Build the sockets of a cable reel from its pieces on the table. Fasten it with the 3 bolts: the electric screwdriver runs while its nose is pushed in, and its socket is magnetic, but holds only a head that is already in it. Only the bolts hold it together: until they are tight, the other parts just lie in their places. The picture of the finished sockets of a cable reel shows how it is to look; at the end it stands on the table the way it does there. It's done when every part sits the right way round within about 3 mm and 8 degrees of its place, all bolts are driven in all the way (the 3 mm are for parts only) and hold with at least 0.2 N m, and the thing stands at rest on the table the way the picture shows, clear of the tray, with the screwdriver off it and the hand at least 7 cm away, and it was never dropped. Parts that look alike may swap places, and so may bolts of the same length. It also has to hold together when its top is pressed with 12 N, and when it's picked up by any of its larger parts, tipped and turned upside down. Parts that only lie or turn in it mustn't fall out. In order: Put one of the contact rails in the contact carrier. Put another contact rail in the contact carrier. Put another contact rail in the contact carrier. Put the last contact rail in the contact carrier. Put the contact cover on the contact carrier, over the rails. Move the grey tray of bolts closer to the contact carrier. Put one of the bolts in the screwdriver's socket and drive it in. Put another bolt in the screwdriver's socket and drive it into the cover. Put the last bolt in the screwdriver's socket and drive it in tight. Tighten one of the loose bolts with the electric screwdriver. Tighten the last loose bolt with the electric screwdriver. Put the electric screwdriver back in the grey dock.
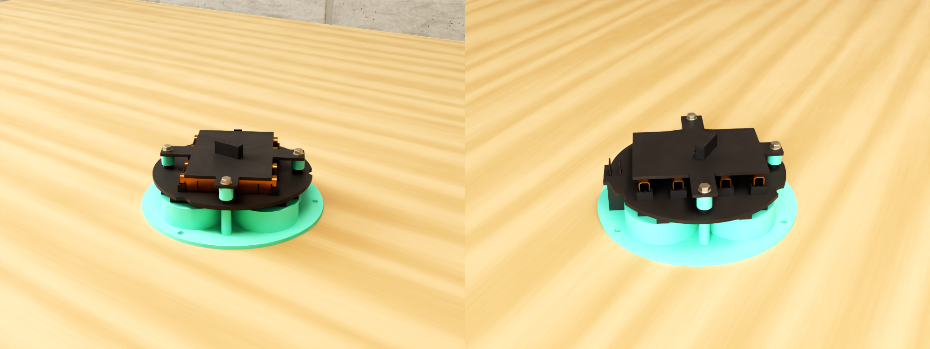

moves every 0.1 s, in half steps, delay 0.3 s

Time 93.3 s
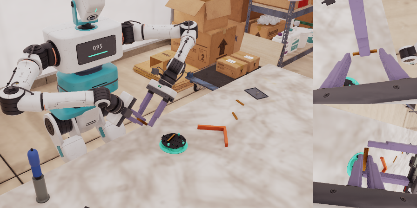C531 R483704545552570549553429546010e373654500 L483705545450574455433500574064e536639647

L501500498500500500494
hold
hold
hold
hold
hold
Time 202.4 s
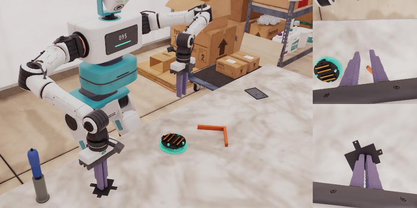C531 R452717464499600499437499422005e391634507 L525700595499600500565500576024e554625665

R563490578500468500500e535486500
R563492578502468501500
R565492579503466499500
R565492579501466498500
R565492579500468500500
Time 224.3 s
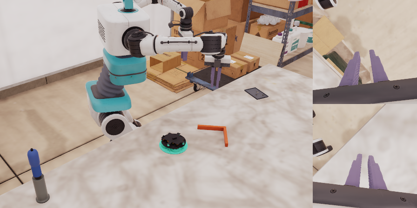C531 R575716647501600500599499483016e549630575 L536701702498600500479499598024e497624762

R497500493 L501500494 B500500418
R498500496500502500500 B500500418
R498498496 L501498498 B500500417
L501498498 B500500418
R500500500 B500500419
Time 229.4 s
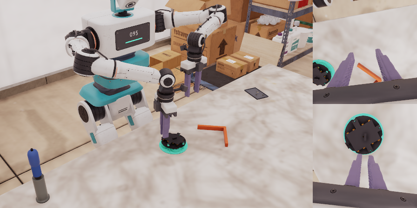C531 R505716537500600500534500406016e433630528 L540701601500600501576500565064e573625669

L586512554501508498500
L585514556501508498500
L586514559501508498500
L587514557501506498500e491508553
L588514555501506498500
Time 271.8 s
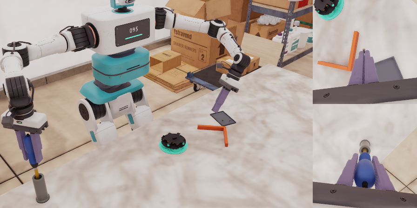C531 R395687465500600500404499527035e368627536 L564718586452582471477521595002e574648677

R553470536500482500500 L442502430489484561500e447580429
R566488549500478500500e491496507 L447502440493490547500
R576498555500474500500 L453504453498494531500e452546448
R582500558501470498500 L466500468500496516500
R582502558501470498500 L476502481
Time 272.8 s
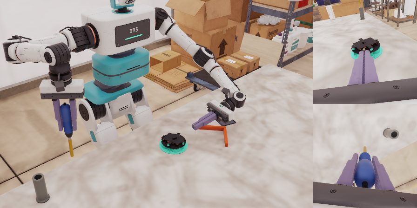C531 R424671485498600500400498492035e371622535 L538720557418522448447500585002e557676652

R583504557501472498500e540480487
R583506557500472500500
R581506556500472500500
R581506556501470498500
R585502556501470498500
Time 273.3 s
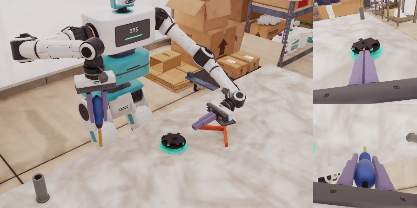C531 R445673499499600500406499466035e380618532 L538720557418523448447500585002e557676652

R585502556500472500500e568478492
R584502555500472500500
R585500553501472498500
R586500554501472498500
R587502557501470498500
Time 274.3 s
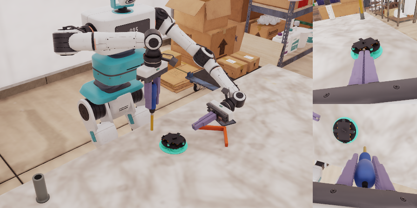C531 R494676531499600500440499420035e420610529 L538720557418523448447500585002e557676652

R579500552499472497500
R582500554500472500500
R578504554500472500500
R572508550499474497500
R555516537499482497500
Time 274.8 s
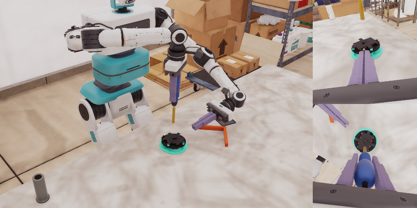C531 R515676544499600499462499407035e443611536 L538720557418523448447500585002e557676652

R535524523501488498500
R519524511501494498500
R507518504
R500510500
hold
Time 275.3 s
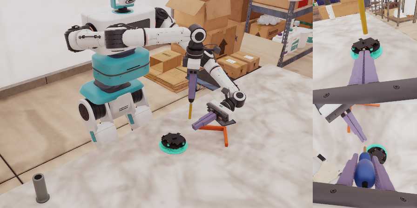C531 R534680557499600500485499401035e460614547 L538720557418523448447501585002e557676652

hold
hold
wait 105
R505502499
R514506497
R515510498
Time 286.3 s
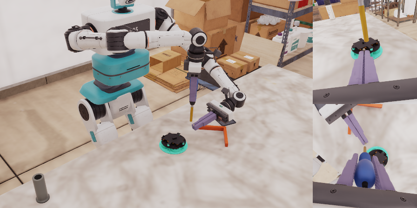C531 R535683558500600500485500401035e460616547 L538720557418523448447500585002e557676652

R514510499
R509506501
R504504500
R500504500
R500502500
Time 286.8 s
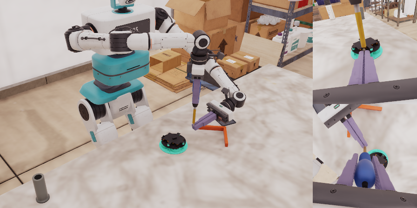C531 R538686557499600500485500401035e463618549 L538720557418523448447500585002e557676652

R500502500
R500502500
hold
R500500500
hold
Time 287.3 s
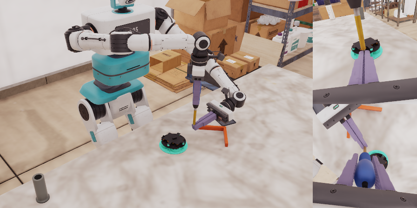C531 R538687557500600500485500401035e464619549 L538720557418523448447500585002e557676652

L500498500
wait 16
R499502502500492500500
R499502502500458500500
R499502502500424500500
R500502500500408500500
R500502500500404500500
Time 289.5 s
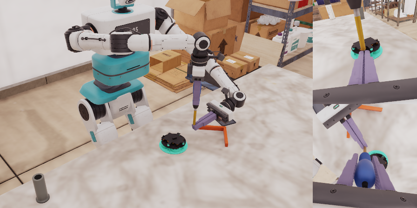C531 R538687557500600500486499401035e464619549 L538720557418523448447500585002e557676652

R500502500500404500500
R500502500500418500500
R500504500500486500500
R500504500500558500500e499492502
R500504500500588500500
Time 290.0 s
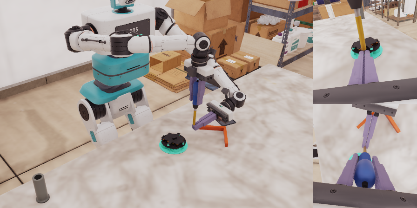C531 R539687558500600500566499425035e464621548 L538720557418523448447500585002e557676652

R500504500500588500500
R500504500500554500500
R500502500500520500500
hold
hold
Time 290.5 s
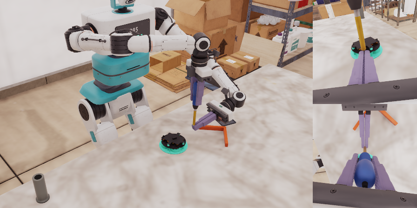C531 R539688557500600500539500408035e464620549 L538721557418523448447500585002e557676652

hold
hold
hold
R501504503
hold
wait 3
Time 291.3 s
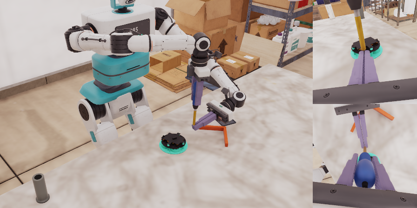C531 R539688557500600499524499403035e464620549 L538720557418523448447501585002e557676652

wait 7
R500502500
R500500500
R499498502500482500500
R499500502500442500500
R500502500501410498500 L500498500499500502500
R501502498501400498500
R500502500500400500500 L499498502
R500502500500400500500
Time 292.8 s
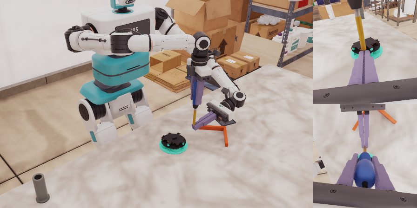C531 R539687558500600499543499410035e464620549 L538720557418523448447501585002e557676652

R502504501500438500500
R502504501500518500500
R500502500500578500500
R500500500501598498500
R500500500501582498500
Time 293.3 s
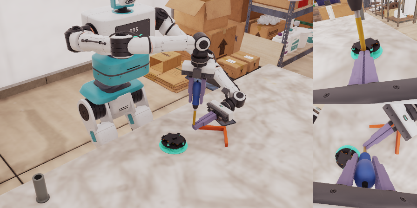C531 R539687558500600500596500471035e464622548 L539720557418522448447501585002e557676652

R501500503500542500500
L500498500
hold
R500500500
hold
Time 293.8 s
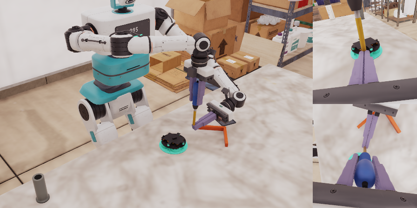C531 R539688557500600500559500419035e464621549 L538720557418523448447500585001e557676652

hold
hold
hold
hold
hold
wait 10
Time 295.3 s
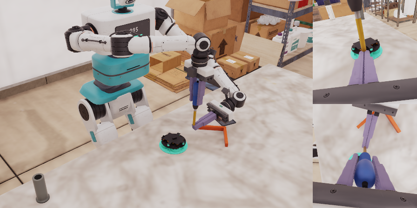C531 R539688558500600499559500419035e464621549 L538720557418522448447500585001e557676652

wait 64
L500500500500500500540
L500500500500500500540
L498500499500500500540
L498500499500500500540
L500500500500500500540
L502500501500500500540
L500500500500500500540
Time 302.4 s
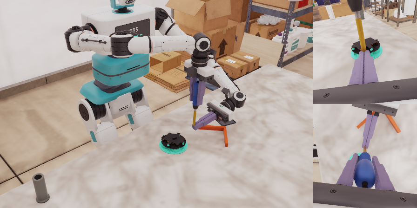C531 R539688558500600499559500419035e464621549 L538720557418522448447500585007e557676652

L500500500500500500540
L499500502500500500540
L499500502500500500533
hold
hold
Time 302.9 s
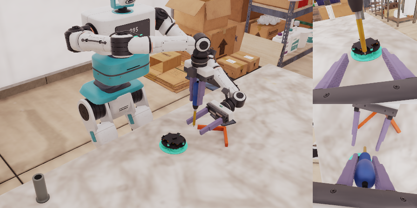C531 R539688558500600500559500419035e464621549 L538720557418522448447500585084e557676652

hold
L500500500
R500496500 L495502497501500498500
R498492499 L487504490500500496503
R492490498500508500500 L474510482505500491500
R481492496498520499500e482484487 L456516472508500486500
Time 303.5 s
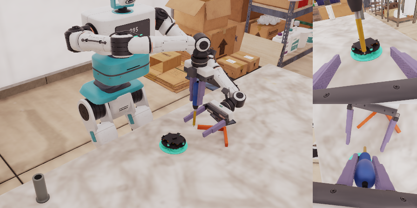C531 R539688558500600500559500419035e464621549 L538720557418522448447500585125e557676652

R466498494500538500500 L447520464510500483500
R448504490500556500500 L443520463511500481503
R440510487500568500500 L442520465511500481495
R437514488500570500500 L447520468509500485500
R445512490502560501500 L459520475507500488491
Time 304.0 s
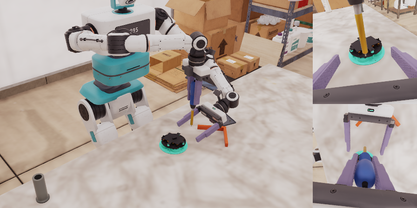C531 R535687557500600499545499411035e460619545 L529724551420533450447501585128e557676652

R462510493502542501500 L471518483504498493500
R479506497500524500500 L481514489
R492500498500510500500 L490510494
L495506497500500500500
R500498500
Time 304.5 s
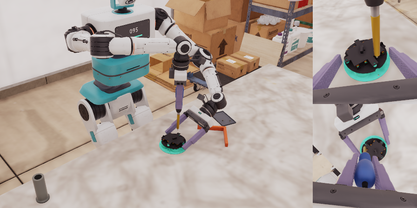C531 R520691554500600499490499400035e447617536 L516729543425547453447501585119e554676647

hold
hold
hold
hold
hold
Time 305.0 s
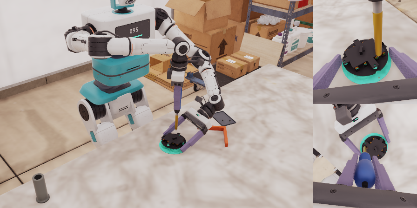C531 R519691554500600499486499401035e446617536 L515731543425547453447501585119e553676646

hold
hold
hold
hold
hold
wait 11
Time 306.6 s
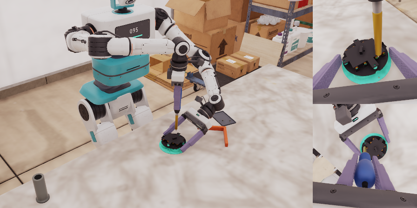C531 R519691554500600499486499401035e446617536 L515730543426547453447501585119e553676646

hold
hold
hold
hold
hold
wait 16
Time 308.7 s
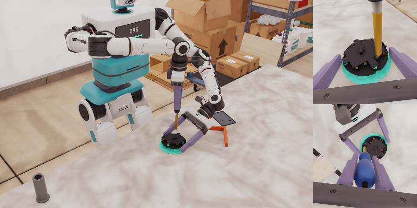C531 R519691554500600499486499401035e446617536 L515730543426547453447501585119e553676646

hold
hold
hold
hold
hold
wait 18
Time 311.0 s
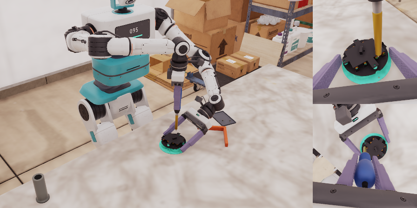C531 R519691554500600499486499401035e446617536 L515730543426547453447501585119e553676646

hold
hold
hold
hold
hold
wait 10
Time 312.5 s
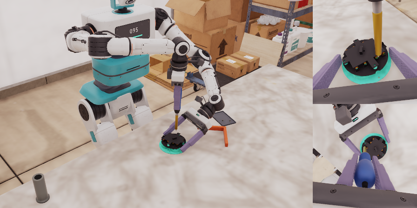C531 R519691554500600499486499401035e446617536 L515730543426547453447501585119e553676646

hold
hold
hold
hold
hold
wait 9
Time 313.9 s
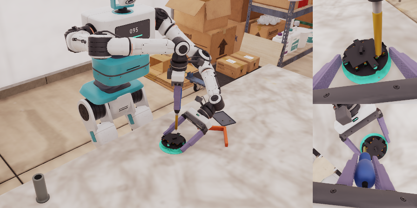C531 R519691554500600499486499401035e446617536 L515730543426547453447501585119e553676646

hold
hold
hold
hold
hold
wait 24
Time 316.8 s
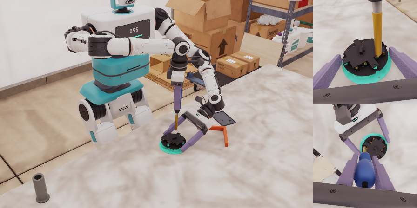C531 R519691554500600499486499401035e446617536 L515730543426547453447501585119e553676646

hold
hold
hold
hold
hold
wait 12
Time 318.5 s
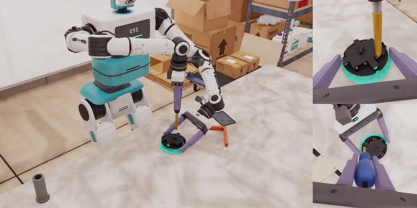C531 R519691554500600499486499401035e446617536 L515730543426547453447501585119e553676646

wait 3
R502498501
R507502500
R511506497
R514506497
R513506498
R507506500
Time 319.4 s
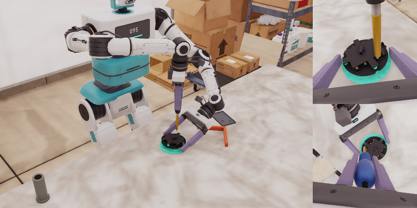C531 R519691553500600499486499401035e446617536 L515730543426547453447501585119e553676646

R501504498
hold
R500498500
hold
hold
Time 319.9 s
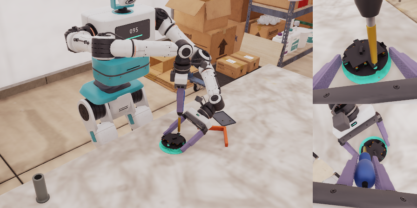C531 R522693553500600499486499401035e448619537 L515730543426547453447501585119e553676646

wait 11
R500500500
hold
R499502502
R499502502
R500502500
R500502500
R500502500
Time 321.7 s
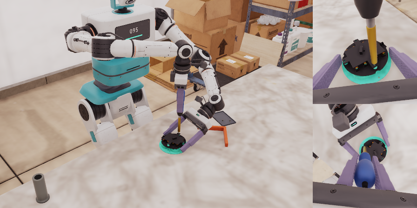C531 R522694553500600499486499401035e448619537 L515730543426547453447501585119e553676646

hold
hold
hold
hold
hold
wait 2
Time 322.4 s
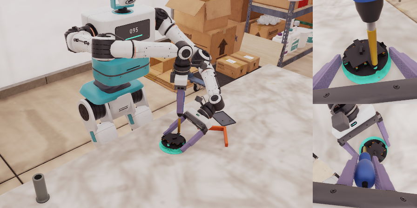C531 R522695553500600499486499401035e448619537 L515730543426547453447501585119e553676646

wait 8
R497498501
R498498499
hold
R499500497
R498502499
R500502500
R500502500
hold
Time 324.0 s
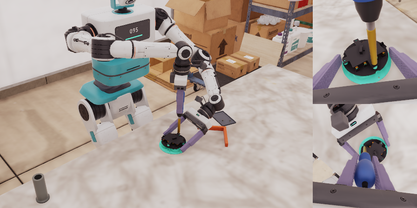C531 R521695553500600499486499401035e448619536 L515730543426547453447501585119e553676646

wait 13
R500500500
R500498500
R500496500
hold
R502496501
R502498501
R500502500
R499502502
